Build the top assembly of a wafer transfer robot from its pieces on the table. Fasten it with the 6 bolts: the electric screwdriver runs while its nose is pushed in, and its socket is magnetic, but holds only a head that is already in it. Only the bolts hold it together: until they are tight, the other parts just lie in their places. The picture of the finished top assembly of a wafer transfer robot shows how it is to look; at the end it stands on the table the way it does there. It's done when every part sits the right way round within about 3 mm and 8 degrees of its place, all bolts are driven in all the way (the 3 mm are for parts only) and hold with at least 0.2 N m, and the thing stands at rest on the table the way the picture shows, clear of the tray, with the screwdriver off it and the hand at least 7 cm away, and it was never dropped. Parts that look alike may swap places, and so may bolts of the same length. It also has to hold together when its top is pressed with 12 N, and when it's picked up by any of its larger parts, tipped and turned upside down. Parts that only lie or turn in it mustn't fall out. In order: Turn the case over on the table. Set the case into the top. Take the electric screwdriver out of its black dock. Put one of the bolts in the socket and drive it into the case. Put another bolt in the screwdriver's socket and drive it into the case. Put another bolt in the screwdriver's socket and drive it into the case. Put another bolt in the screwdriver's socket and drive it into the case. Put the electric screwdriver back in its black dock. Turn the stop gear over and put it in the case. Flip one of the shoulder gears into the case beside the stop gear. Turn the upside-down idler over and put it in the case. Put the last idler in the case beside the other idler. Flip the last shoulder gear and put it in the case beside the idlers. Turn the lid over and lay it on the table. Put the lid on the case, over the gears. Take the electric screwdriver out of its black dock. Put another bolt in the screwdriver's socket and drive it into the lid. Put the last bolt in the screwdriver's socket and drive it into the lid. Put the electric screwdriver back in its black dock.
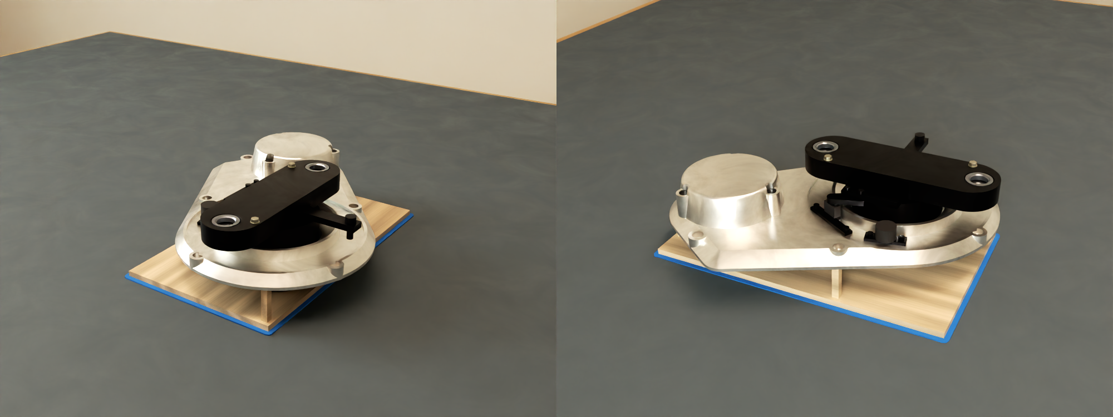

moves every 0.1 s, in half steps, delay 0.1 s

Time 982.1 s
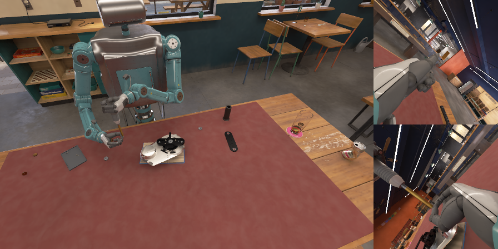C545 R420672399596482522521496402000t518540606i519553607m506545563e336669473 L404619394405496469469499595000t565405579i521465568m505467566e483664476

R498498502500518500500
R500498502500528500500
R502500504500534500500
R502500504500536500500e543510566
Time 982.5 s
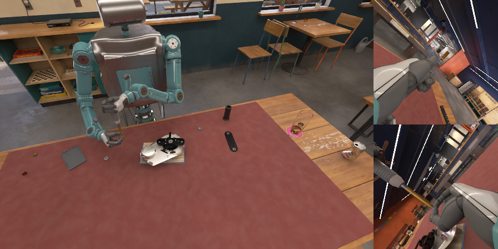C545 R420672399598482511510496401000t518540606i519553607m506545563e338670479 L404619394405495469469499595000t565405579i521465568m505467566e483664476

R502500504500536500500
R502500502500528500500
R500500502500518500500
hold
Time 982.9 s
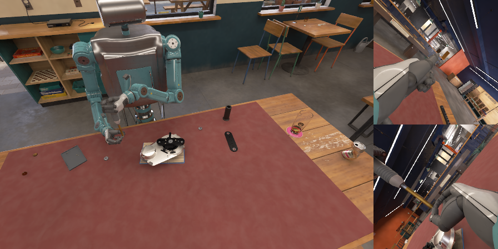C545 R420672398598483487486496401000t518540606i519553607m506545563e347671492 L404619395405495469469499595000t565405579i521465568m505467565e483664476

R500498500500494500500
R500498498500480500500
R500498496500470500500 L500500500
R500498496500472500500
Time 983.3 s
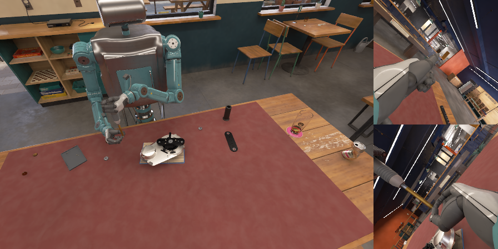C545 R420672398598482490489496401000t518540606i519553607m506545563e346671490 L404619395405495469469499595000t565405579i521465568m505467565e483664476

R500500498500484500500
R500500500500494500500
hold
hold
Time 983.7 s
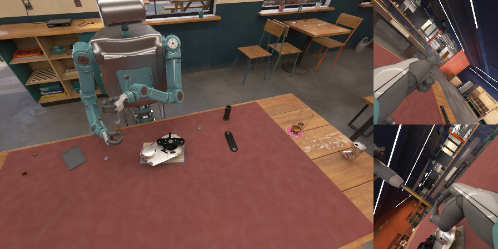C545 R420672398598482503502496400000t518540606i519553607m506545563e341670483 L404619395405496469469499595000t565405579i521465568m505467565e483664476

hold
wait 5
R500502500
R500506500e498500496
R500508500
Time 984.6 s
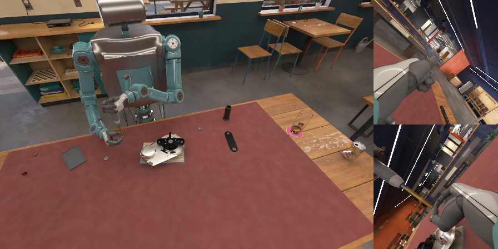C545 R420672398598482503503496400000t518540606i519553607m506545563e340670483 L404619395405495469469499595000t565405579i521465568m505467565e483664476

R500506500
hold
hold
hold
hold
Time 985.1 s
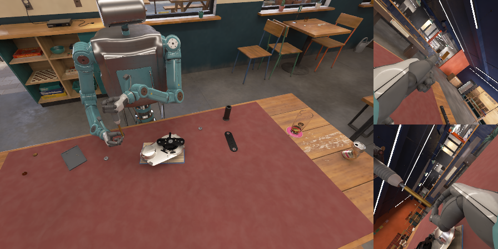C545 R420674398598482503503496400000t518540606i519553607m506545563e340670483 L404619395405495469469499595000t565405579i521465568m505467565e483664476

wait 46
R500502500
R500504500
R500506500
R500508500
hold
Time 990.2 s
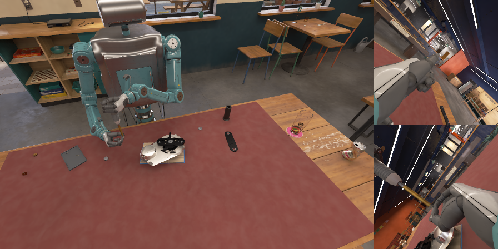C545 R420675398598482503503496400000t518540606i519553607m506545563e341671483 L404619395405495469469499595000t565405579i521465568m505467565e483664476

R500502500
hold
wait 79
R500500500500496498500
R498500500503488494500
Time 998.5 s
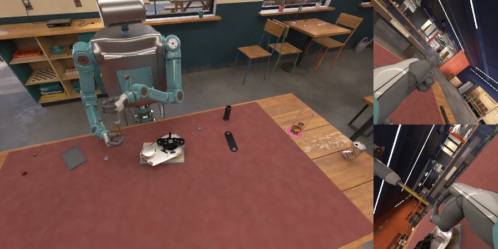C545 R420675398598482503503496400000t518540606i519553607m506545563e341671483 L404619395405495469469499595000t565405579i521465568m505467565e483664476

R500498498505480490500
R500498498505474486500
R502498498505472484500e510502459
R500498498505472486500
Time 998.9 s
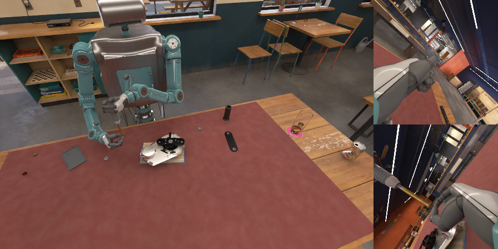C545 R420675399595474518518498402000t518540606i519553607m506545563e340670477 L404619395405495469469499595000t565405579i521465568m505467565e483664476

R502498498505472486500
R502498498505472486500
R502496498505476488500
R500494498503484490500
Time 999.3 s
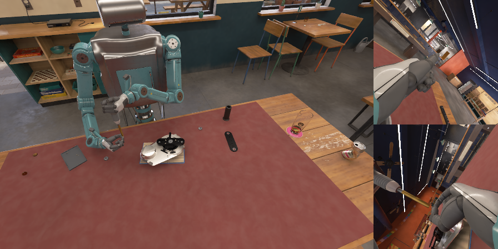C545 R420674399586464535537499407000t518540606i519553607m506545563e343670468 L404619394405495469469499595000t565405579i521465568m505467565e483664476

R500494500501490494500e513502489
hold
hold
hold
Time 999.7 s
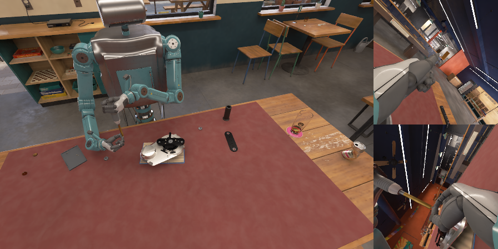C545 R420673399583460540543499410000t518540606i519553607m506545563e345670464 L404619395405495469469499595000t565405579i521465568m505467565e483664476

hold
hold
hold
hold
hold
hold
hold
hold
hold
hold
hold
hold
hold
hold
hold
hold
hold
hold
hold
hold
hold
hold
hold
hold
hold
hold
hold
Rt500504498
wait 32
L500498500500502498500
R502500500500500502500 L500498504500508498500
R502500500498500502500 L501500506500518498500e550478476
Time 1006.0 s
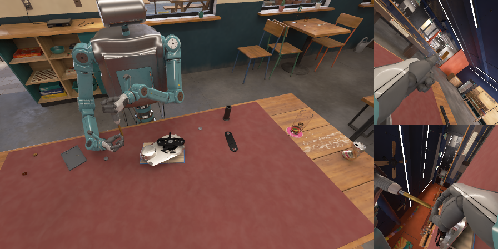C545 R420673399583460540543499410000t518540606i519553607m506545563e345670464 L404619395405495470470499595000t565405579i521465568m505467565e483664476

R502500500496500502500 L501500510500526498500
R502500500496500504500 L503498512500532500500
R500502502496500504500 L501500514500534498500
R500500502496500504500 L501500512500534498500m500497493e582428453
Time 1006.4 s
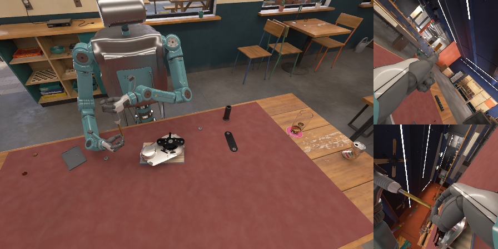C545 R420673399584463541543497410000t518540606i519553607m506545563e345670464 L404619398401495489489499599000t565405579i521465568m505467565e495658470

R500500500496500504500 L501498514500534498500
L501498512500532498500i501498494
R500500500496500502500 L499500512500528498500
L503500506500520500500
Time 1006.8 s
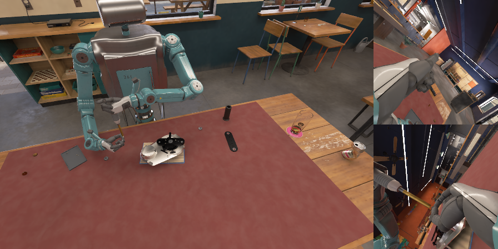C545 R421673399584466542543496410000t518540606i519553607m506545563e344670463 L403619402401495513513499599000t565405579i522465568m505467565e511641461

R500498500498500502500 L506500501
L504500498500502498500
hold
hold
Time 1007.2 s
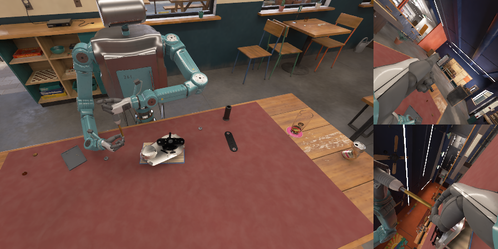C545 R421673399585467542543495410000t518540606i519553607m506545563e344670463 L404619402402495519519499598000t565405579i522466567m505467564e516627455

hold
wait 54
R500498500
R500496500
R500494500
